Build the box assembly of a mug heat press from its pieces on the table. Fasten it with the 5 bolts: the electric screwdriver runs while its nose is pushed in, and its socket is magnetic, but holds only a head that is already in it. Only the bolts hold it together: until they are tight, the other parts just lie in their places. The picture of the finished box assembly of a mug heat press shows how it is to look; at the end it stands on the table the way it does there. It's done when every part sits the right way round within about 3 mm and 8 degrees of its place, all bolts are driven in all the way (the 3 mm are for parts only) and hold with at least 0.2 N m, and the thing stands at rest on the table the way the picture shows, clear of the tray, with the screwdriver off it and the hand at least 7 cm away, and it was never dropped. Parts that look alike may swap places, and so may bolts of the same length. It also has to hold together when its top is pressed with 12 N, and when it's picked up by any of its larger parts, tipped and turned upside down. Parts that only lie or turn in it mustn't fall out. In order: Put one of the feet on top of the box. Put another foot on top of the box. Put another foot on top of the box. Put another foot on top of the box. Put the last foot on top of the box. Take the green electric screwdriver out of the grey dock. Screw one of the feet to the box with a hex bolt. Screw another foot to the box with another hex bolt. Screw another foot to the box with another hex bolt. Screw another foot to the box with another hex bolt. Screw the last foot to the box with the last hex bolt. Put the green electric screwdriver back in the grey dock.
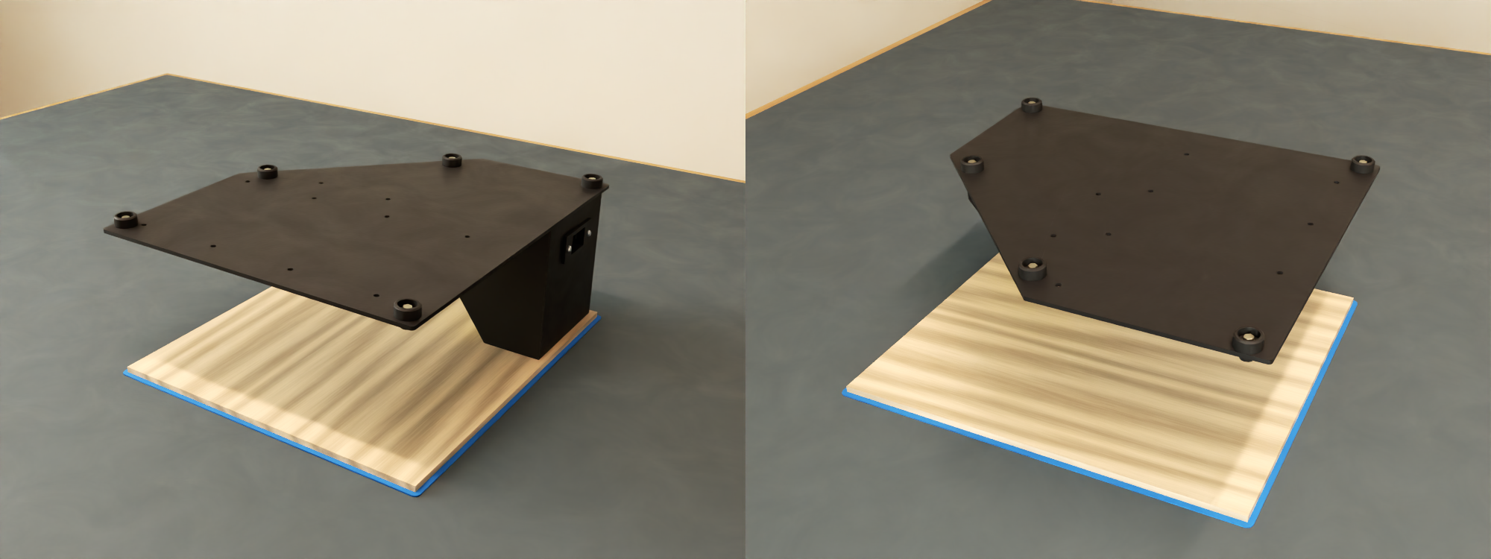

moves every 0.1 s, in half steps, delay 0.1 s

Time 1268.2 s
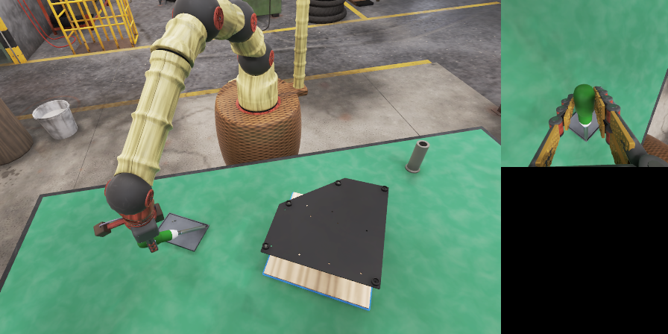C545 R424668358482596520452474584035e469551432

R502492501
R499490497
R491488495
R482486490
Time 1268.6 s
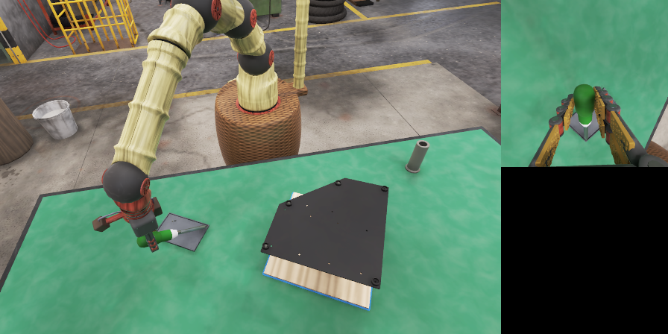C545 R424668357485597518450477583035e468551432

R482486488
R483488489
R490490493
R496490498
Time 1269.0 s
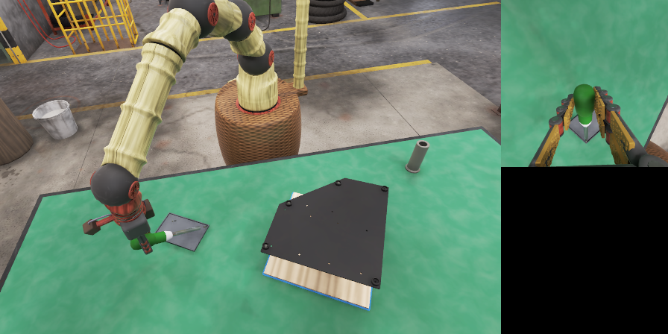C545 R420667355485597518450477583035e466553431

hold
hold
hold
hold
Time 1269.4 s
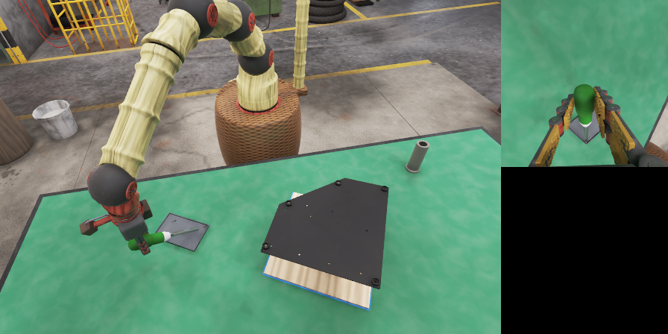C545 R420666354485597518450477583035e466553431

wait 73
R501494503498498499500
R498494504496498495500
R494494506490498493500
R488492509484496487500
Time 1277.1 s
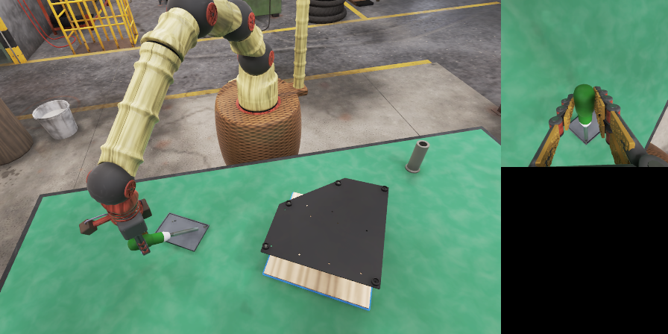C545 R419666355487598514448481584035e465551433

R486490513481496485500
R487490511481496485500
R493494510484496487500
R499496506490498493500
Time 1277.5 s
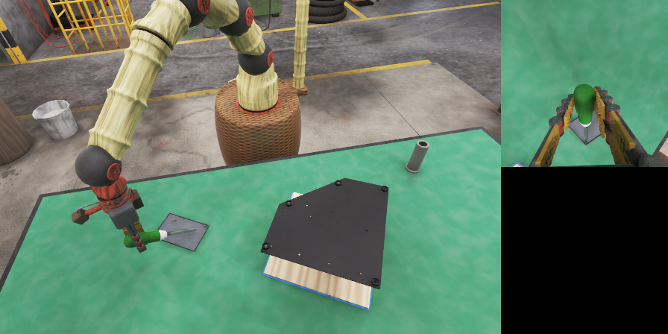C545 R416665356496600501445497583035e461547439

R502498505
hold
hold
hold
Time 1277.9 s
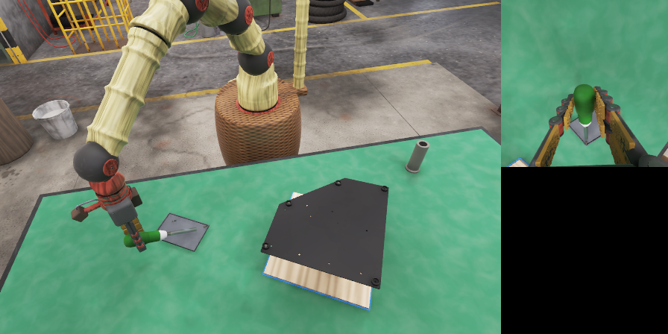C545 R416666357497600500445499583035e461546440

R503494504
hold
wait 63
R504496505
R510498507
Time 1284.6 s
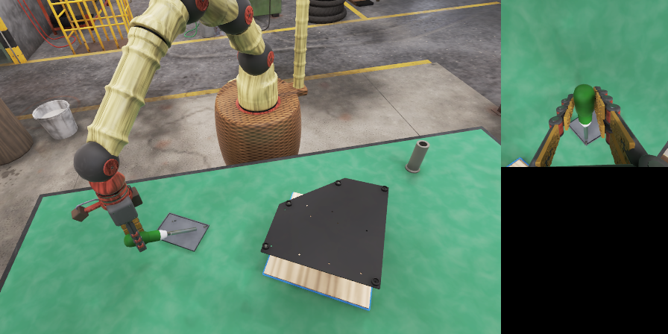C545 R417666357497600500445499583035e461546440

R517502511
R522504514
R522506514
R517504511
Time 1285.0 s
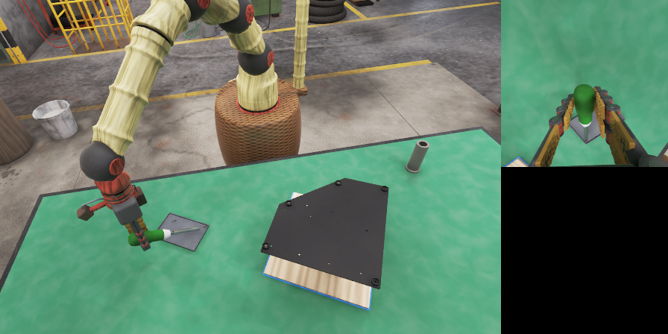C545 R420668359497600500445499583035e463545441

R511502508
R510498507
R508498507504502502500
R506496506510506507500
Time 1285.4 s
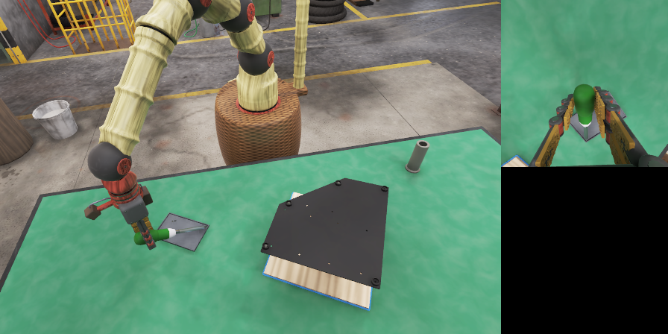C545 R422669360498600500445499583035e463545441

R506498506517512511500
R505498503522514514500
R504496505515510510500
R504494505502500501500
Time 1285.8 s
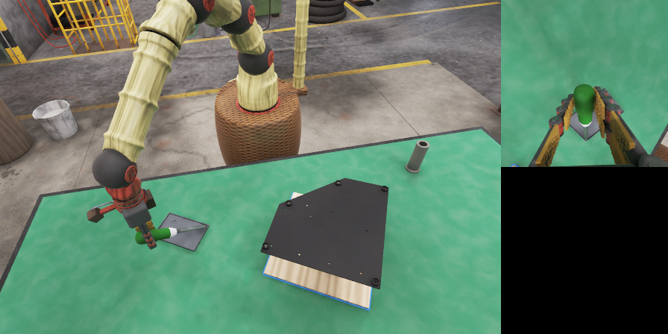C545 R422669360491599512452485586035e465548436

R503494506486492492500
R502494508478486486500
R503494506482488488500
R504494505489492492500
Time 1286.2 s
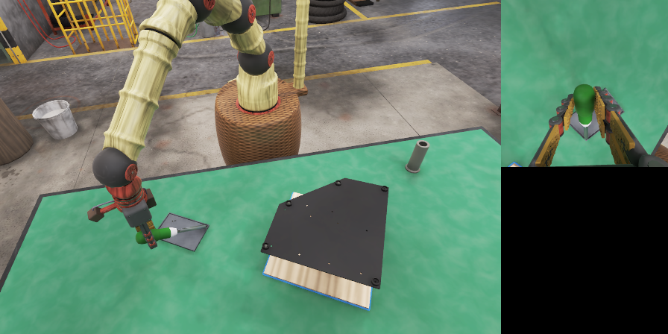C545 R422668361496600503447496584035e464544441

R502492501
R498490499
R491486495
R483486493
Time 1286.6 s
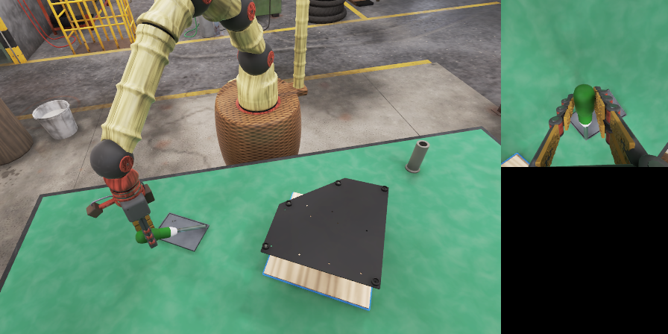C545 R422668360498600500444499583035e463544442

R480486491
R483486489
R490488493
R496494498499500502500
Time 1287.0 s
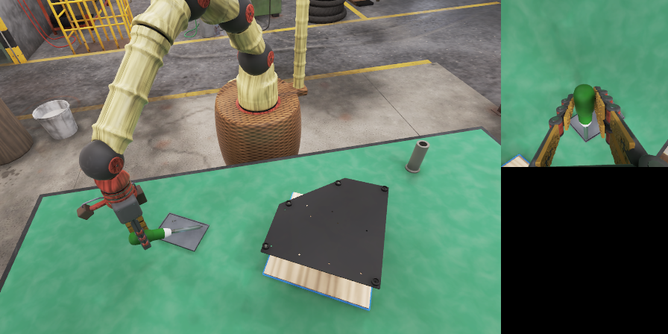C545 R418666358498600500444499583035e462545440

hold
hold
hold
hold
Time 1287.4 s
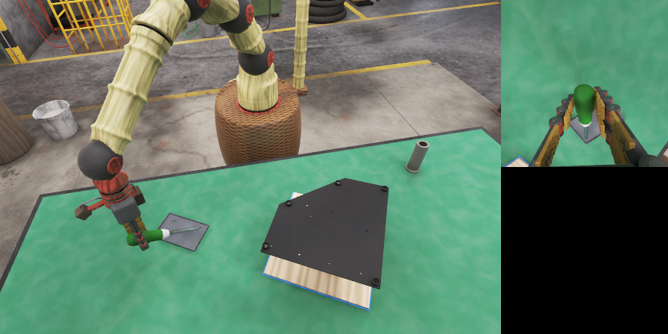C545 R418666358497600499444499583035e462545441

hold
hold
hold
hold
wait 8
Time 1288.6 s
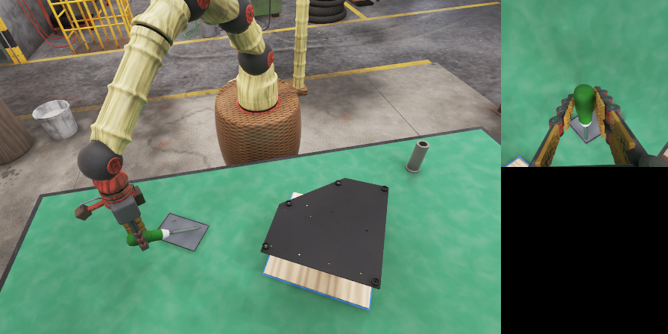C545 R418666358497600499444499583035e462545440

hold
hold
hold
hold
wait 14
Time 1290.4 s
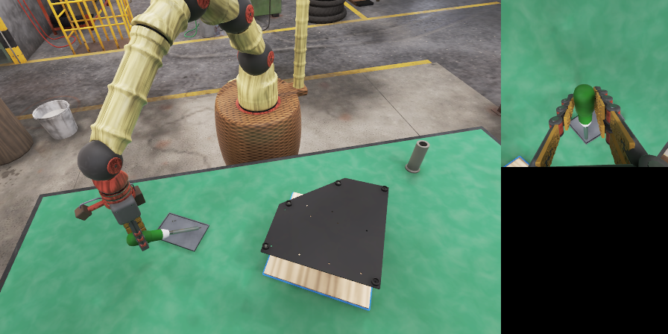C545 R418666358497600499444499583035e462545440

hold
hold
hold
hold
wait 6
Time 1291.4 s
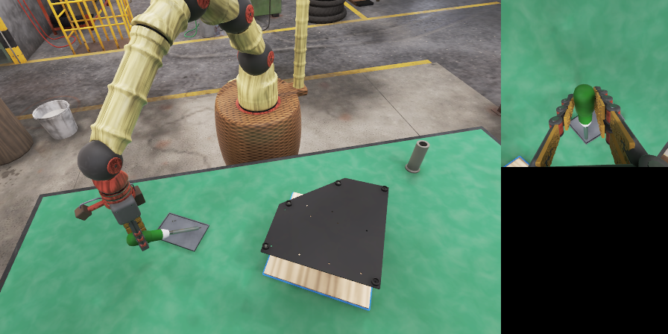C545 R418666358497600499444499583035e462545440

hold
hold
hold
hold
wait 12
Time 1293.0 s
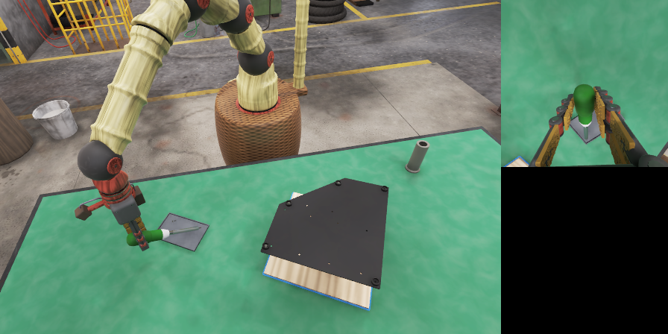C545 R418666358497600499444499583035e462545440

hold
hold
hold
hold
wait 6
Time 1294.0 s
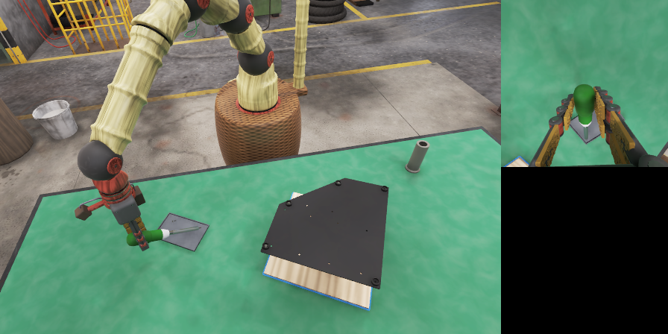C545 R418666358497600499444499583035e462545440

hold
hold
hold
hold
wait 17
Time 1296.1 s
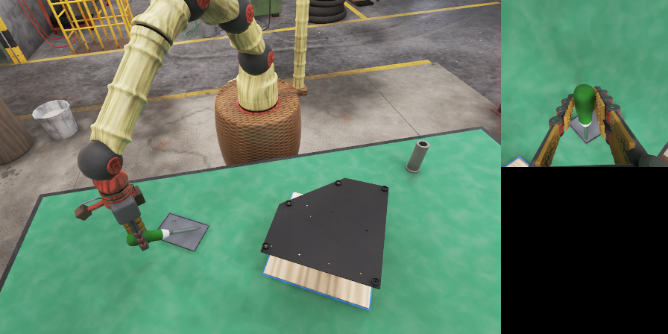C545 R418666358497600499444499583035e462545440

hold
hold
hold
hold
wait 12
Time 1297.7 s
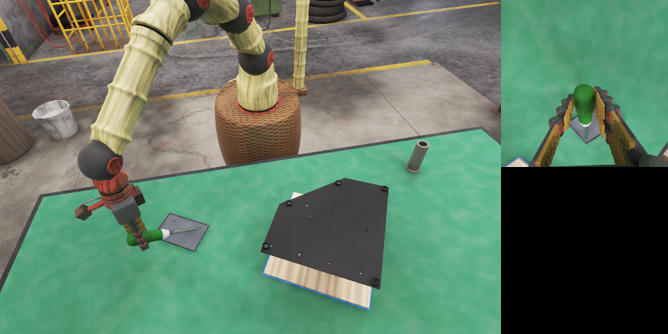C545 R418666358497600499444499583035e462545440

hold
hold
hold
hold
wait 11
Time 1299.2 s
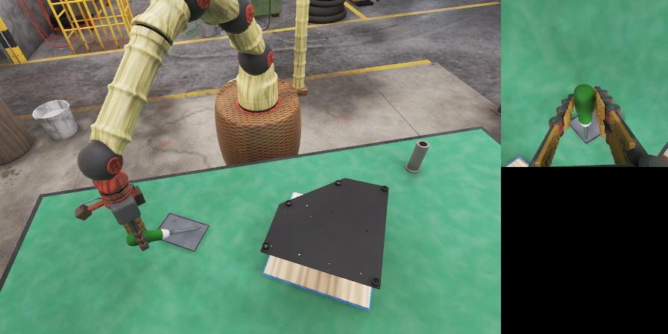C545 R418666358497600499444499583035e462545440

hold
hold
hold
hold
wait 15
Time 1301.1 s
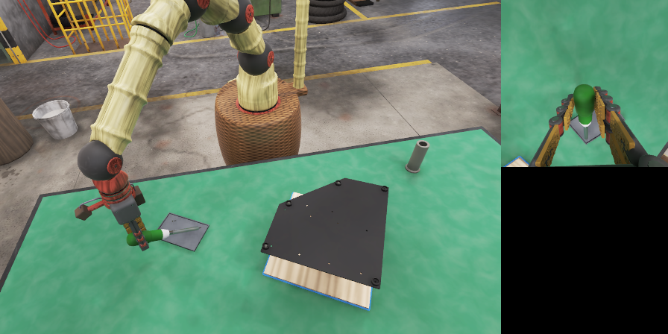C545 R418666358497600499444499583035e462545440

hold
hold
hold
hold
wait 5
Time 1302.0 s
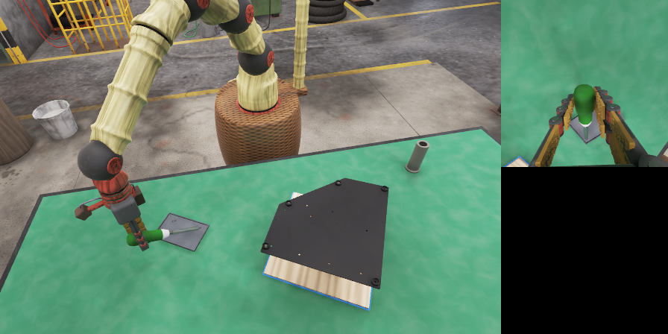C545 R418666358497600499444499583035e462545440

hold
hold
hold
hold
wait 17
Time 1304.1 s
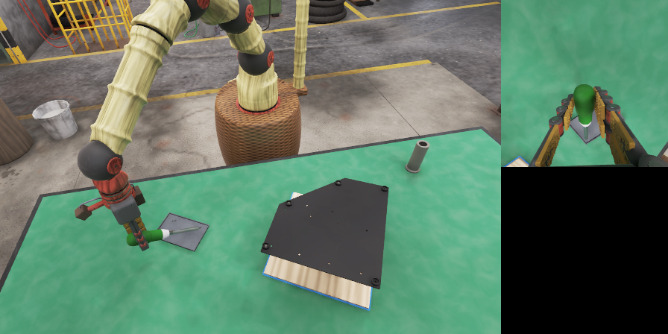C545 R418666358497600499444499583035e462545440

hold
hold
hold
hold
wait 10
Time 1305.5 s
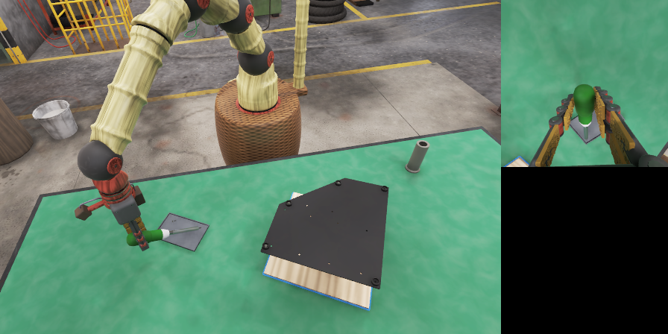C545 R418666358497600499444499583035e462545440

hold
hold
hold
hold
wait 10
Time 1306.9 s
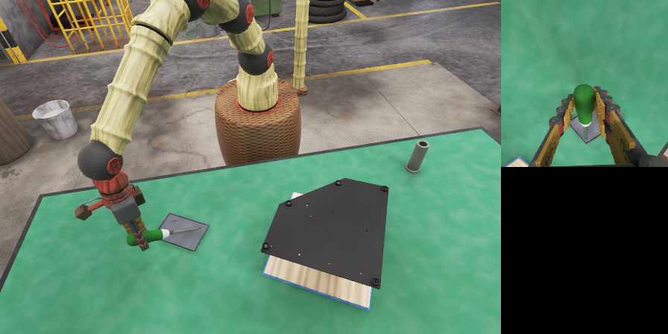C545 R418666358497600499444499583035e462545440

hold
hold
hold
hold
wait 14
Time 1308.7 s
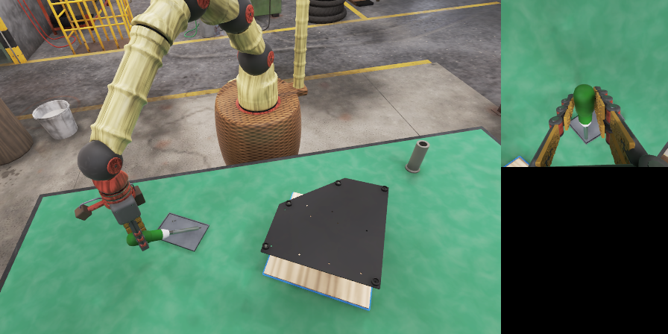C545 R418666358497600499444499583035e462545440

hold
hold
hold
hold
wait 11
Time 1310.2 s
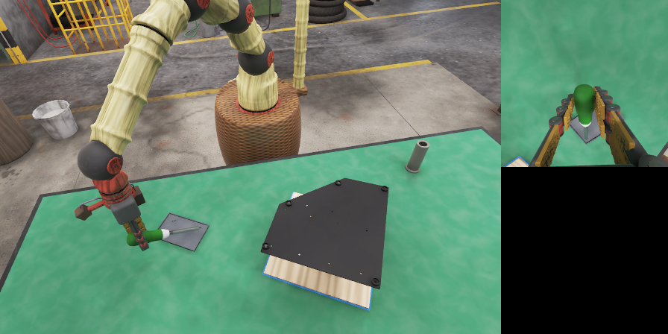C545 R418666358497600499444499583035e462545440

hold
hold
hold
hold
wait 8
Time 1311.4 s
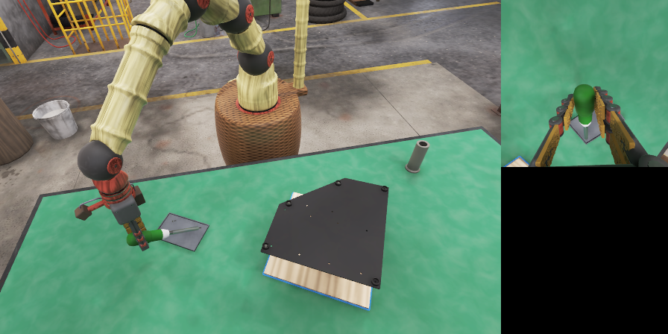C545 R418666358497600499444499583035e462545440

hold
hold
hold
hold
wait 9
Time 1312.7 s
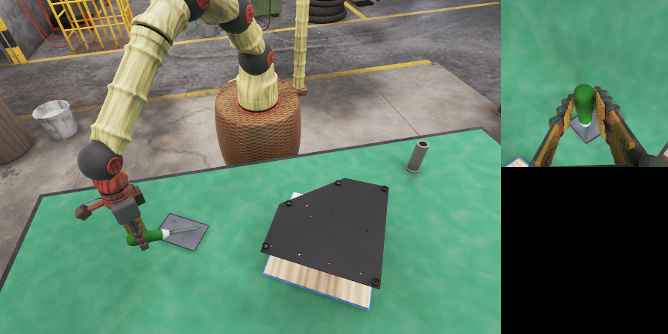C545 R418666358497600499444499583035e462545440

hold
hold
hold
hold
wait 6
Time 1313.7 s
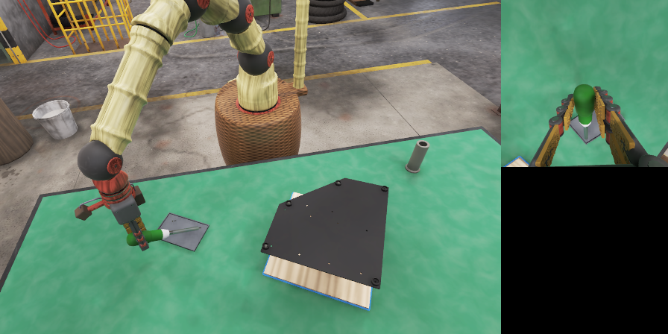C545 R418666358497600499444499583035e462545440

hold
hold
hold
hold
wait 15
